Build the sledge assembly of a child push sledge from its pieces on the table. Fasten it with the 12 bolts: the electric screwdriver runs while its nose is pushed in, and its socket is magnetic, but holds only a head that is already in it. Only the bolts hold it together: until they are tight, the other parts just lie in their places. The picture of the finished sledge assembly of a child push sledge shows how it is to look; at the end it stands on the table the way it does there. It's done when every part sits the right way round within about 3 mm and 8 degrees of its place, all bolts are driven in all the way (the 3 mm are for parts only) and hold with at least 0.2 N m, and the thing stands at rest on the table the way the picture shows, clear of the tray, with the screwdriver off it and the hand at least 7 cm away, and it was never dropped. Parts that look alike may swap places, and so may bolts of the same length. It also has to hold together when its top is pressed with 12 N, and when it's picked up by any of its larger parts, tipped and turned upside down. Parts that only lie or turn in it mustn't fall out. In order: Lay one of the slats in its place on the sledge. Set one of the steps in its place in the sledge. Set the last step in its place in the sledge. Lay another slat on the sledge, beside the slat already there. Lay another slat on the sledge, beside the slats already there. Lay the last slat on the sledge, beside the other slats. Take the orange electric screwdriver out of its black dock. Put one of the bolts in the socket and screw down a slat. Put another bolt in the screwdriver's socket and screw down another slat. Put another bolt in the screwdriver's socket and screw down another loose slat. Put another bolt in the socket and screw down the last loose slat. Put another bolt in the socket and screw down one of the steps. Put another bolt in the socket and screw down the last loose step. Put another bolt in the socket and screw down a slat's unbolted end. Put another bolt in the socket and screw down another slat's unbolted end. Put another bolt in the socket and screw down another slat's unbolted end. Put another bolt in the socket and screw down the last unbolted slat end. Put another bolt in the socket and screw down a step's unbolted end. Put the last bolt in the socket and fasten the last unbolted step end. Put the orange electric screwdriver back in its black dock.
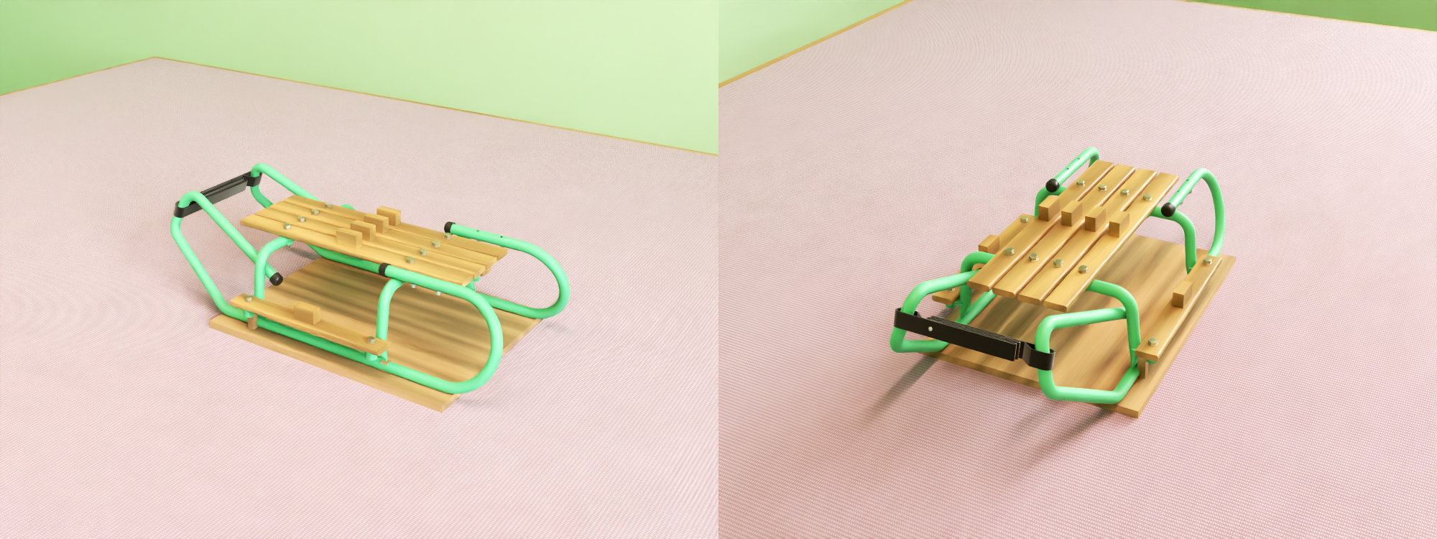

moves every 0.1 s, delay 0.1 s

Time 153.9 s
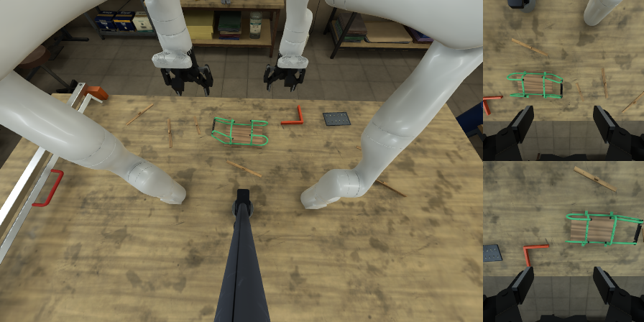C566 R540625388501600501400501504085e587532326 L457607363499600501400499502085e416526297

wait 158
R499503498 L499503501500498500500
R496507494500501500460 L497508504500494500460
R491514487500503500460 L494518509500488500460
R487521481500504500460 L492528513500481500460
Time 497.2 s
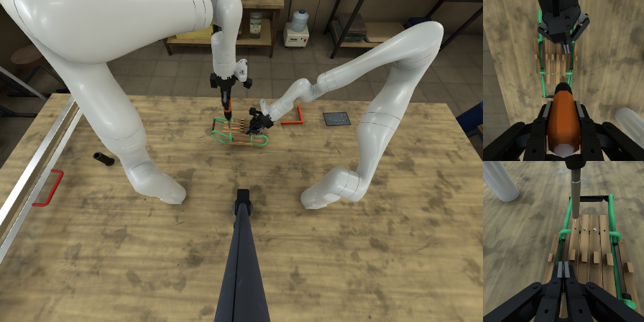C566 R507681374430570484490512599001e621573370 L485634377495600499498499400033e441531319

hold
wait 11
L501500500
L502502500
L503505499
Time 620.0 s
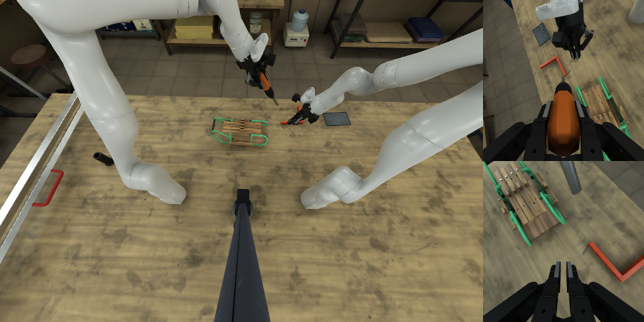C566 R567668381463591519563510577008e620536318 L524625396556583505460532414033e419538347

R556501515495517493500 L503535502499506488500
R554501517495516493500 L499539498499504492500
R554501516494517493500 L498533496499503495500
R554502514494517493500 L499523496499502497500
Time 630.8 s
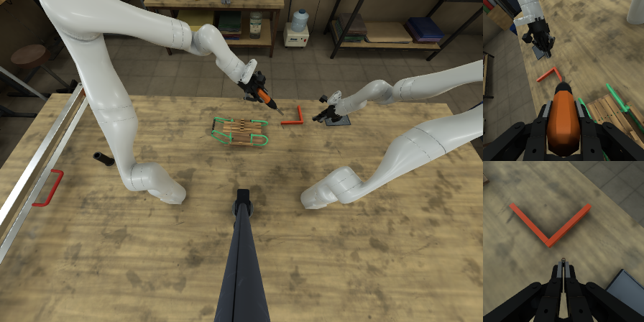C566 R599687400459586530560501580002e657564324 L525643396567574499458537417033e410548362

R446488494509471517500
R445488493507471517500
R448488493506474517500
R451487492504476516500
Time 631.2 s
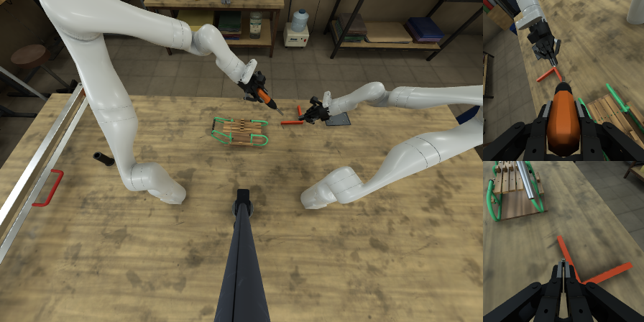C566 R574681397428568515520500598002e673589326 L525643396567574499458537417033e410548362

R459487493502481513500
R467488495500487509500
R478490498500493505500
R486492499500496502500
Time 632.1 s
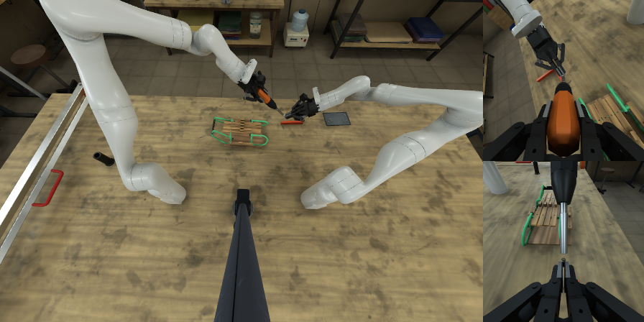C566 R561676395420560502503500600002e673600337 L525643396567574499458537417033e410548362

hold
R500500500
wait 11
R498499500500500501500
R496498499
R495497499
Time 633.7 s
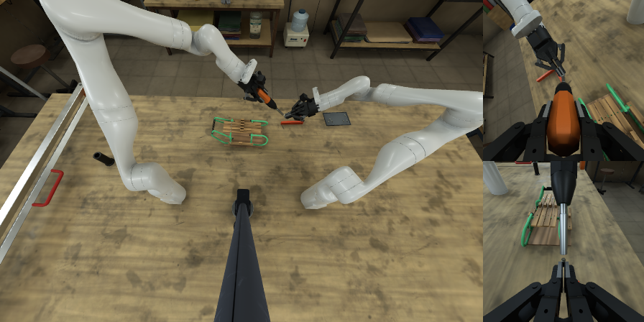C566 R560675395419559502503500600002e673601337 L525643396567574499458537417033e410548362

R496497500
R498497501
hold
hold
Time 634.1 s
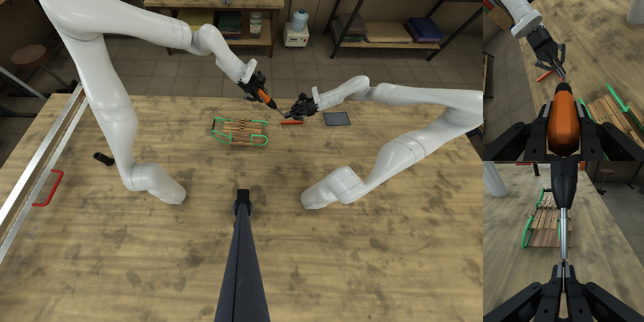C566 R559674395420559502503500600002e672600337 L525642396567574499458537417033e410548362

R498500500
R498500500500500500500
R498500499500500498500
R499499499500500493500 L500500500
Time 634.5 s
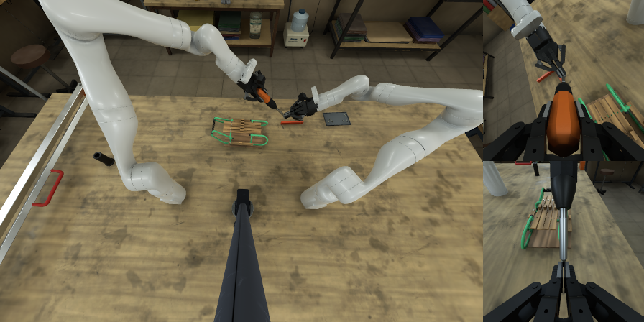C566 R559675395420560502503500600002e672599338 L525642396567574499458537417033e409548362

R499497499499500488500
R500497499499500485500
R501497500499500484500
R501497500500500484500
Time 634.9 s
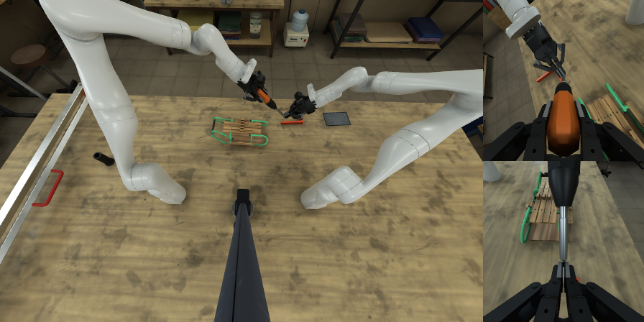C566 R559674395434575501503501600002e660579341 L525642396567574498458536417033e409549362

R501496500500500487500 L501499500499498499500
R500498500500500492500 L500500500494493500500
L500500500489489500500
L501500500487487500500
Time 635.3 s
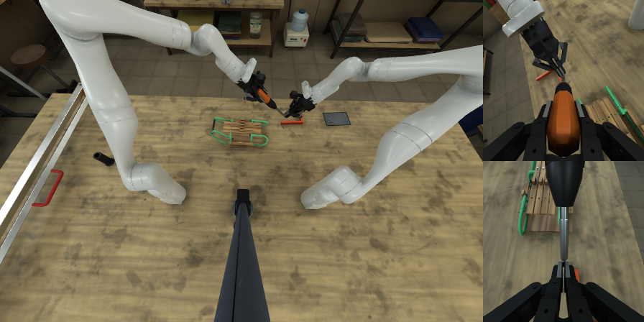C566 R560673395445583501503501600002e650569342 L525642396567574498468527409033e410548362

L501499501487486500500
L501499500487486500500
L501499500486486500500
L501499501486486500500
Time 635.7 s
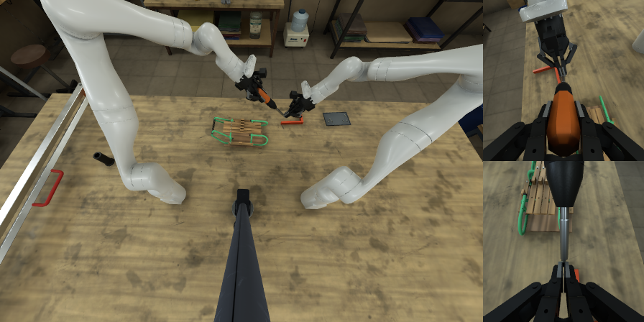C566 R560673395445583501503501600002e650569342 L525642396567574497485510402033e413546360

L502499500487486500500
L501500500487486500500
L501500500487486500500
L501500500486486500500
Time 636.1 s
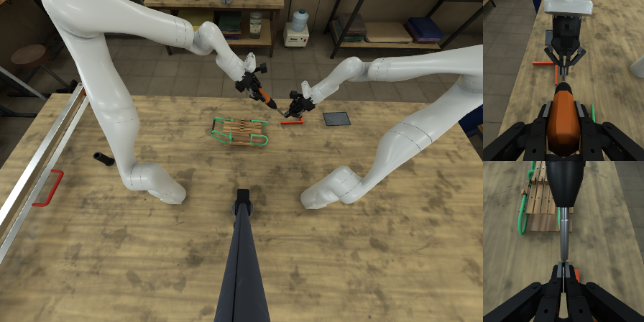C566 R560673395445583501503501600002e651569342 L526642396567574496508487401033e415545359

L501499500486486500500
L500499500487486499500
L500499500487487499500
R499499500 L500500500486487500500
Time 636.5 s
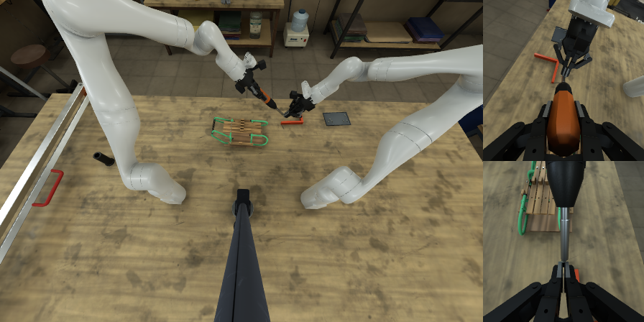C566 R560673395445583501503501600002e651569342 L526641396568573495525470408033e417544357

R499498500 L501500500487488500500
L501500500493492500500
hold
hold
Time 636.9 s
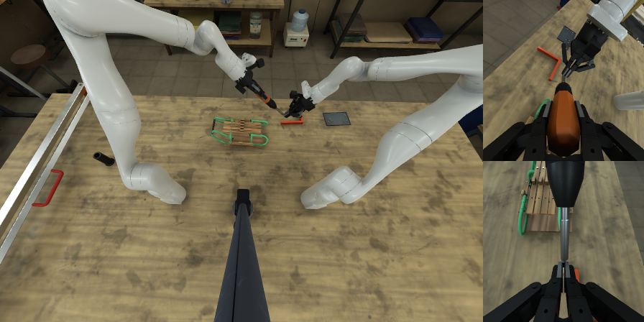C566 R560673395445583501503501600002e650568342 L526641397568573494536460416033e419544357

hold
hold
hold
hold
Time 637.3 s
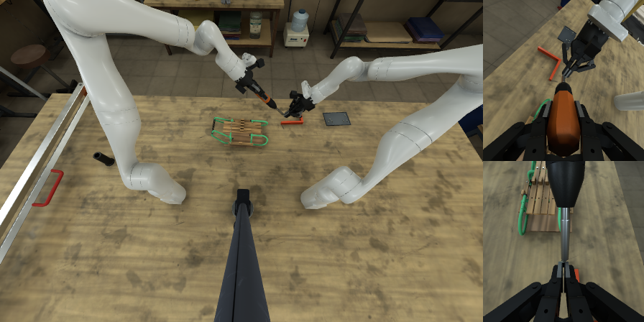C566 R560673395445583501503501600002e650568342 L526641397568573494536460416033e419544357

hold
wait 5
R499499501
hold
R500500501500500501500
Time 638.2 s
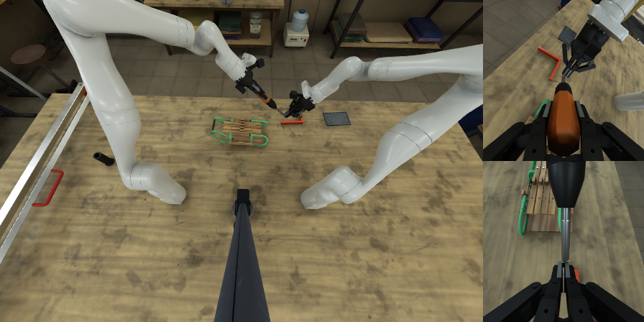C566 R560673395445583501503501600002e650568342 L526641397568573495536460416033e419544357

R501501501500500502500
R502502501500500505500
R502504501500500511500
R502505500500500515500
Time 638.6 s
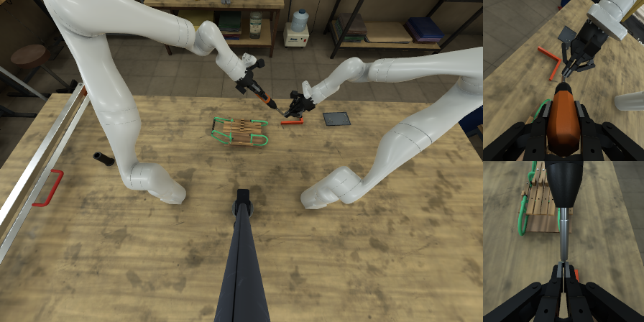C566 R560674395438579501503501600002e656575342 L526642397568573494536460416033e419544357

R504506501501500517500
R504504501501500517500
R503503500500500514500
R500502499500500510500
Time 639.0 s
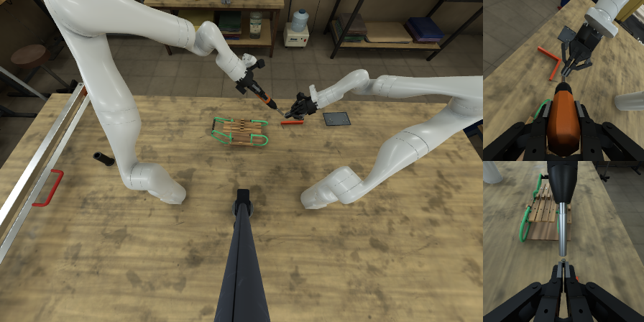C566 R561676395422563502503500600002e671597338 L526642397568573495536460415033e419544357

hold
R500501500500500502500
hold
R501501500
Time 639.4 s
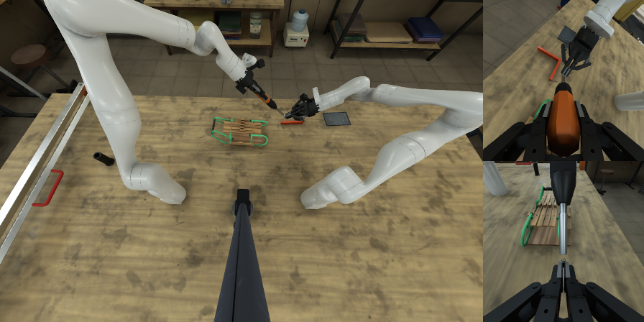C566 R561676395419559502503500600002e673602337 L526641397568573495536460415033e419544357

hold
hold
hold
hold
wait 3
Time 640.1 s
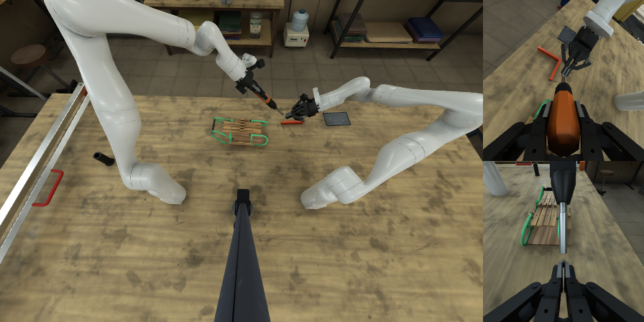C566 R561676395419559502503500600002e673602337 L526642397568573495536460415033e419544357

hold
R499500500
R498499500500500498500
R497498499
R497497500500500498500
R497497500
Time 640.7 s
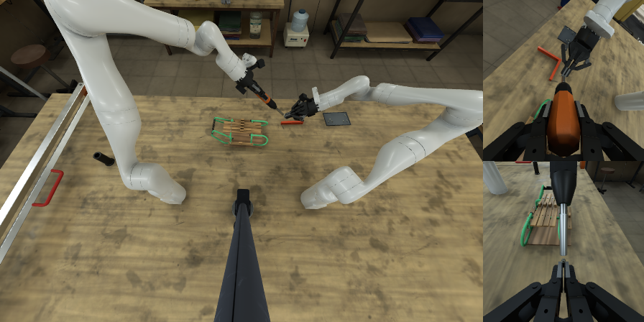C566 R560676395420561502503500600002e672599338 L526642397568573495536460415033e419544357

R497497500
R498498500
hold
R498500500
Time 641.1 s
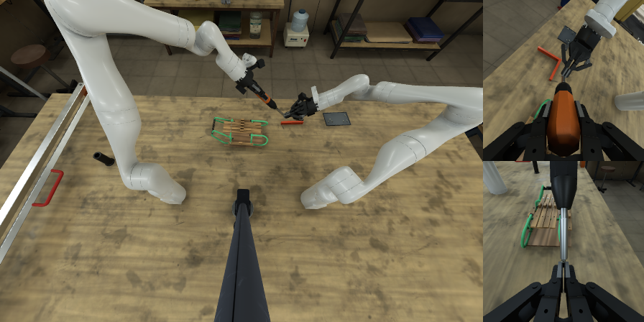C566 R559675395421561502503500600002e671598338 L526641397568573495536460415033e419544357

R498500500500500499500
R499500500500500496500
R500499500500500491500 L500499500
R500499499499500487500
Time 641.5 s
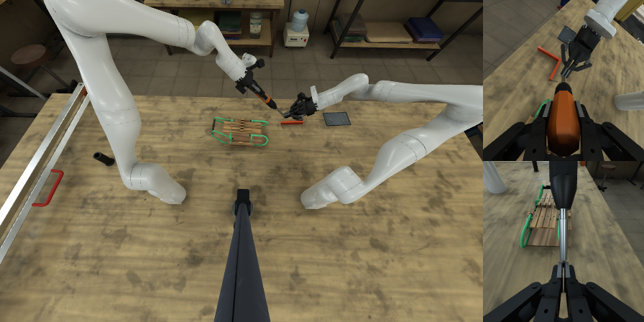C566 R559675395423564502503500600002e668592339 L526641397568573495536460415033e419544357

R500498499499500485500
R500497500500500484500 L500498500500500499500
R500497501500500485500
R501497501500500487500 L500499500502502499500
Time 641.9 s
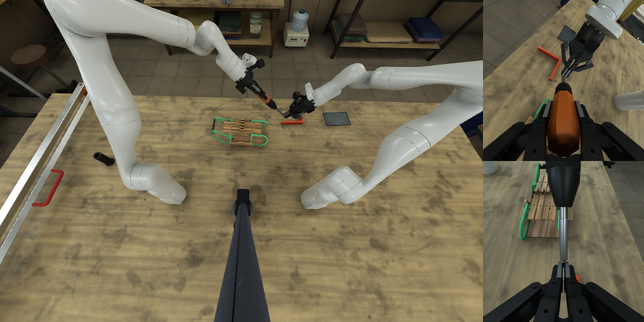C566 R559674395439579501503500600002e653572343 L526641397568573494536460415033e419544357

L500499500507507499500
L500499500512512499500
L500499500513514499500
L500499500514514499500
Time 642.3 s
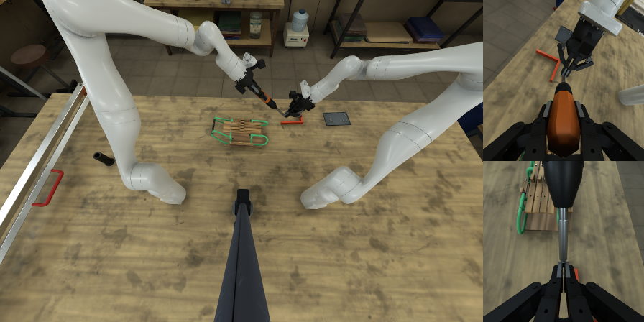C566 R560673395446584501503500600002e649567343 L526642396568573495525471408033e417545358

L500499500514514499500
L500498499513514499500
L500498500513514499500
L500499500513514499500
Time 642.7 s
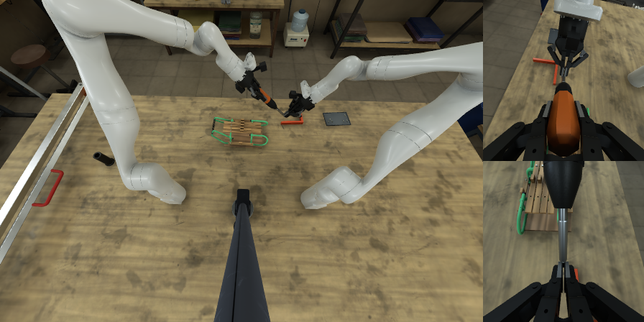C566 R560673395446584501503500600002e649568343 L526642396568574496502493400033e415546359

L500499500513513499500
L500499499514513499500
L499499500514513499500
L499499500514514499500
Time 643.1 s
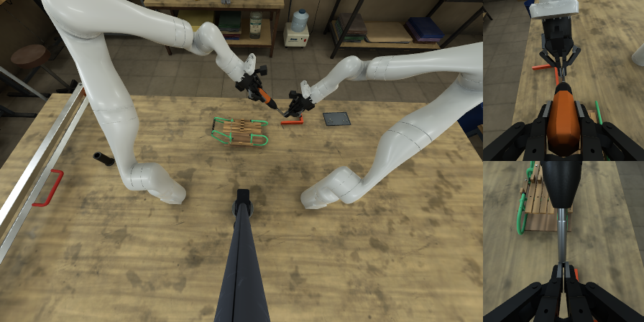C566 R560673395446584501503500600002e649568343 L525642396568574498482513402033e412547360

L499499500513514500500
L500500500513514500500
L500499500514514499500
L500499499512511499500
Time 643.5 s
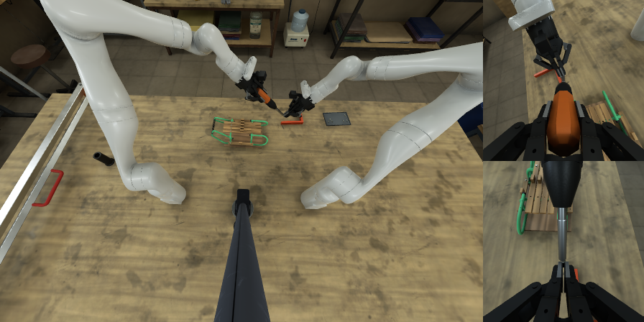C566 R560673395446584501503500600002e649568343 L525643396567574498463532413033e410548362

R499500500 L500498499506506499500
hold
hold
hold
